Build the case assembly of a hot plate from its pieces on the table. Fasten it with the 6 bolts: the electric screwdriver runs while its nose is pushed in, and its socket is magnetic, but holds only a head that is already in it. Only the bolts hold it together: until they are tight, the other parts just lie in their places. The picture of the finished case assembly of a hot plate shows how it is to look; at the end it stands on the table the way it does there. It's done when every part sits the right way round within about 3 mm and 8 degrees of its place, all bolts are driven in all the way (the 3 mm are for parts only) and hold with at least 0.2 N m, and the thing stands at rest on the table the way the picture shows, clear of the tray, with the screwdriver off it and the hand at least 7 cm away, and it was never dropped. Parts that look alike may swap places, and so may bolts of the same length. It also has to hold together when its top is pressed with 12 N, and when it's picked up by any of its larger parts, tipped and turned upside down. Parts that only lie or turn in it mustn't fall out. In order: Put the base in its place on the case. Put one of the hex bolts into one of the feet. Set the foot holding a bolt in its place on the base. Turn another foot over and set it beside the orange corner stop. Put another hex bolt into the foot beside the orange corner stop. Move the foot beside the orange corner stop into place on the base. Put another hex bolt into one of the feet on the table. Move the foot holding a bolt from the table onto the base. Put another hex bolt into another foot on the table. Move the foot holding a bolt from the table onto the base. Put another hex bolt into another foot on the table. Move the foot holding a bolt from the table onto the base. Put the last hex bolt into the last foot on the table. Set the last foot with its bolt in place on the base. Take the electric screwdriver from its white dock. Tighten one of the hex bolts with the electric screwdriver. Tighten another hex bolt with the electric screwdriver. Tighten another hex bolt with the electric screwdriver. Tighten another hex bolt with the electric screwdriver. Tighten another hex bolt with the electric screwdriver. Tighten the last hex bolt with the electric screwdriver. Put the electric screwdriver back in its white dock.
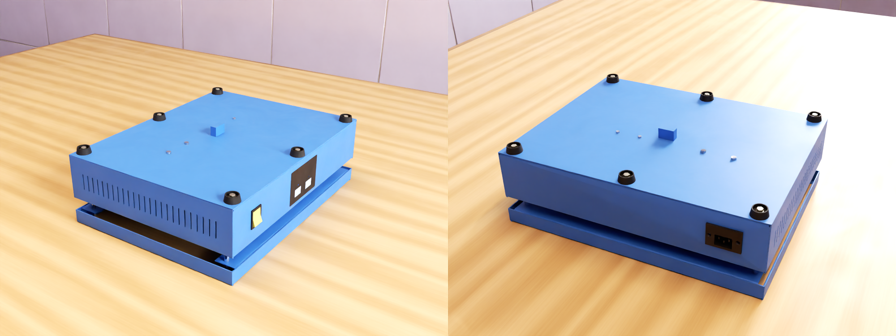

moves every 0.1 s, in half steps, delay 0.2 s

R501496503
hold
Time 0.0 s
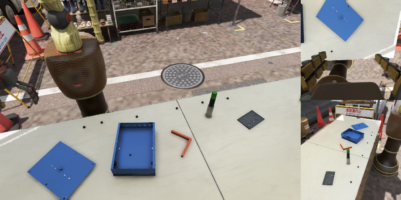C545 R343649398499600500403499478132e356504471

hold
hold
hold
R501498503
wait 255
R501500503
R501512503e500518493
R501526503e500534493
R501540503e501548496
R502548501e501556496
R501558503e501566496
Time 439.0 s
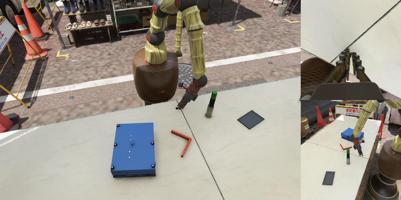C545 R542732466471595515449498414006e539570493

hold
hold
hold
hold
hold
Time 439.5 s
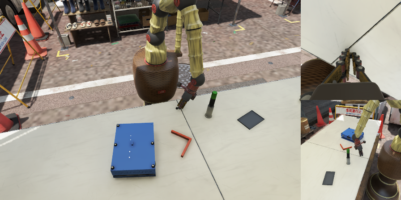C545 R542732466473595515449499414006e539570494

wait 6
R496496502
R490496508
R482496512
R477498516
R475500515
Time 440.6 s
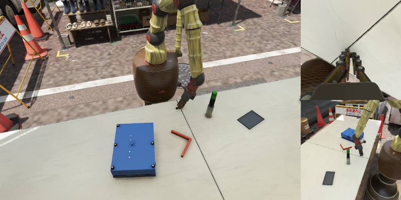C545 R541732467473595515449499414006e539570494

R482506512
R491508506
R499506502
hold
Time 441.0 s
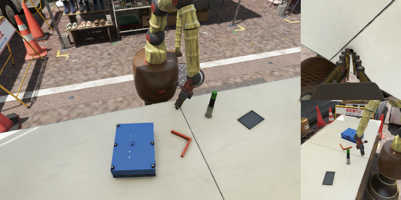C545 R537733469473595515449499414006e537569494

hold
hold
hold
hold
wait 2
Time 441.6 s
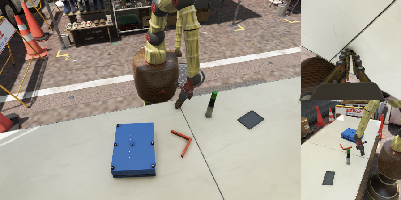C545 R538734469473595515449499414006e537570494

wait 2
R496498502
R496498499
hold
R497498501
R499500502
R500500500
hold
R500500500
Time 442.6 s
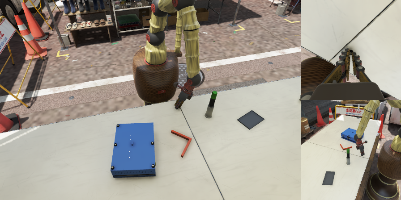C545 R537734469473595515449499414006e537570493

R497500501496500492500
R496498502490500483500
R494498505485500473500
R493500507483500469500
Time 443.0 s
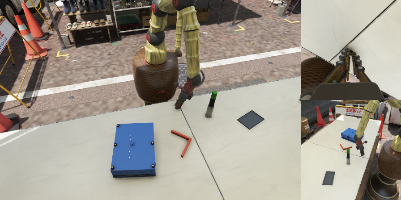C545 R537735469474596514449499414006e537570493

R490500508483500469500
R493502507483500471500
R492500504489500480500
R494500501494500491500
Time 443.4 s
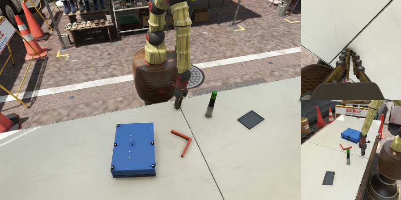C545 R536735470496600501449499414006e526565498

hold
hold
hold
hold
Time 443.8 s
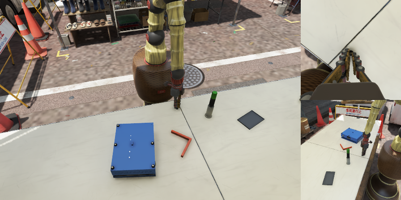C545 R536735470503600497449499414006e524564499

hold
R497498501
R497496501
R497494501500500500520
hold
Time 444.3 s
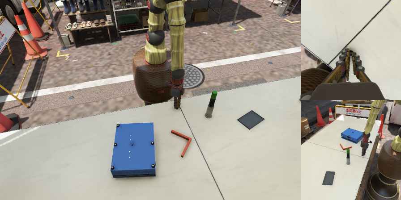C545 R536735470503600497449499414006e524564499

hold
hold
hold
hold
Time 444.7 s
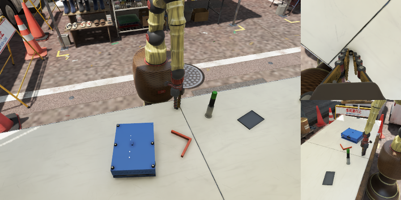C545 R536735470503600497449499414015e524564499

R499498502
R504500501502500504500
R506502499503500507500
R506506499
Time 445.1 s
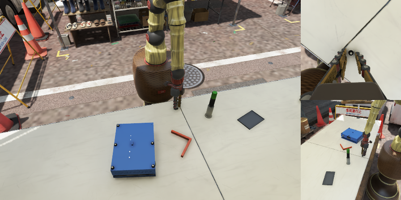C545 R536735470502600497449499414026e524564499

R500506500
hold
hold
hold
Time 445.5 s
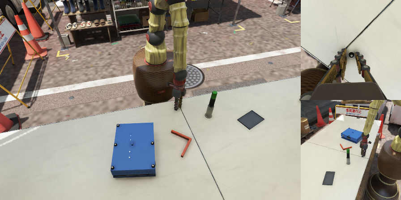C545 R537736470499600499449499414026e527565496

hold
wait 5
R499496502500500500486
hold
hold
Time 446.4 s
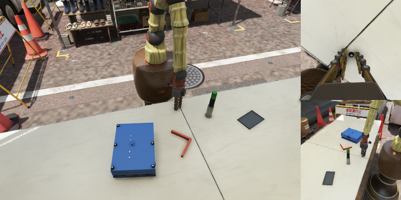C545 R537736470500600499449499414026e527565496

hold
hold
hold
hold
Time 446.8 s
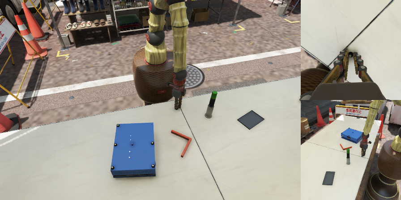C545 R537736470499600499449499414014e527565496

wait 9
R497496501
R497486501
R496474495
R485456483
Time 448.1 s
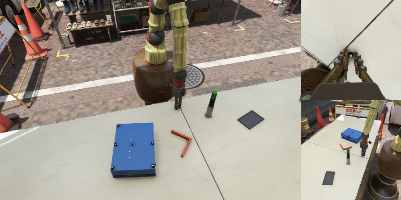C545 R537736470499600499449499414014e527565497

R470448462
R450450442
R439456426
R433460417
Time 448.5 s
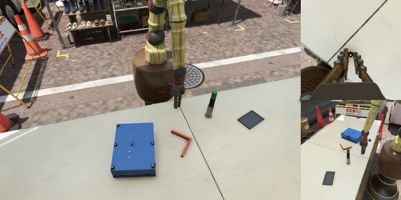C545 R534729466500600498449498414014e523560500

R433462415
R434460413
R435458414
R437460415
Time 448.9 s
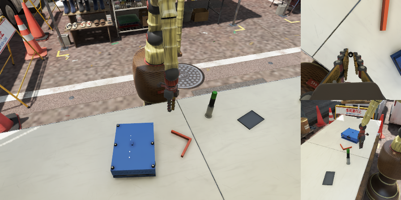C545 R520720448500600499449499414014e511557497

R437462415
R438464418
R437468422
R444476433
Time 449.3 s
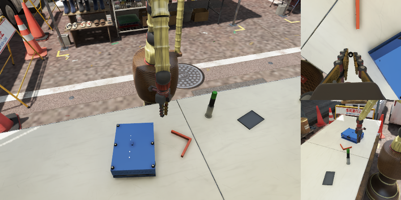C545 R509714433500600499449499414014e506558495

R455488445
R472502466
R489510485
R497508498
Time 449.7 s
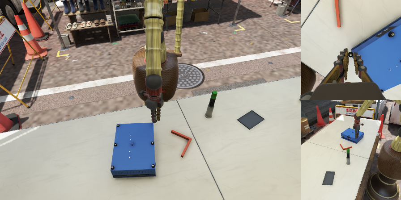C545 R496709418500600499449499414014e500561488

hold
hold
hold
hold
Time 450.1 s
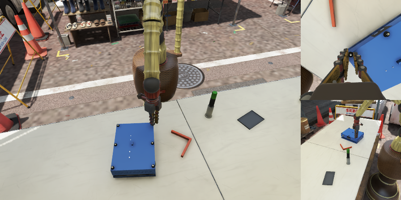C545 R496711417499600499449499414014e500562487

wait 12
R497500505
R492502509
R486504513
R485502511
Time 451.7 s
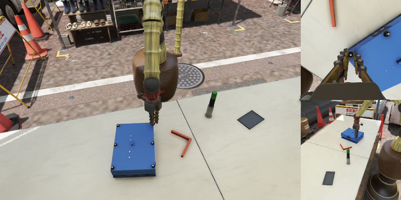C545 R495711417499600499449498414014e500562487

R490502508
R496502502
R499504502
R502504501
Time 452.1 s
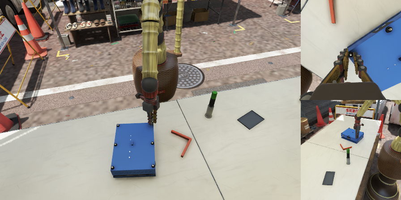C545 R493713419499600499449499414014e498562487

R502502501
R503500499500502500500
R502500501
R502500504
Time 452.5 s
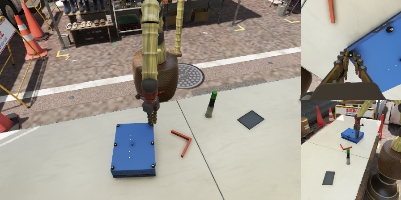C545 R493714419499600499449499414014e498563487

R500500507
hold
R497498505
R496498502
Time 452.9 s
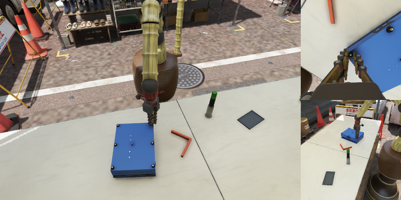C545 R493714419499600499448498414014e498563487

R498500499
R501500498
R503498499
R503498502
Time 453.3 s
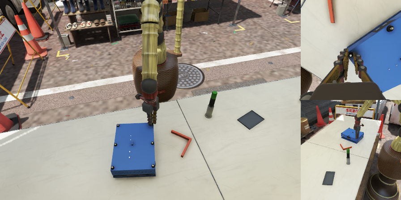C545 R493714419499600499448499414014e498563487

hold
R499500504500498500500
hold
hold
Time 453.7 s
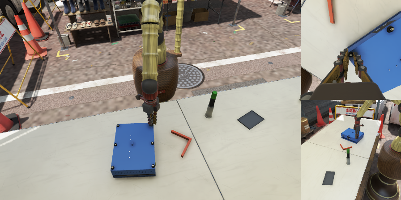C545 R493714419499600499448499414014e498563486

hold
hold
hold
hold
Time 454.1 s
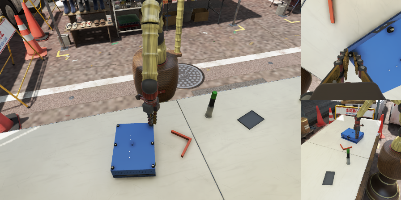C545 R493714419499600499449499414014e498563486

hold
hold
hold
hold
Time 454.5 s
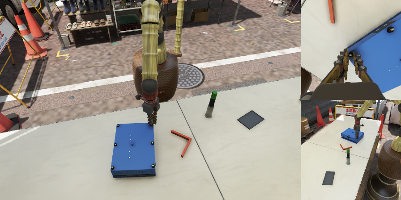C545 R493714419499600499449499414014e498563486

R498498503
R498496503
hold
hold
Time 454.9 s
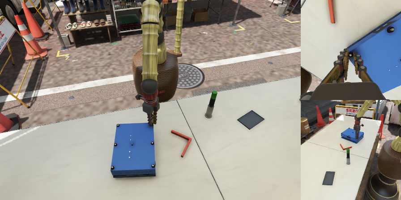C545 R493714419499600499449499414014e498563486

hold
R500498500
hold
hold
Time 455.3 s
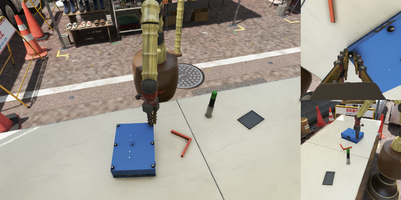C545 R493714419499600499449499414014e498563486

hold
hold
hold
hold
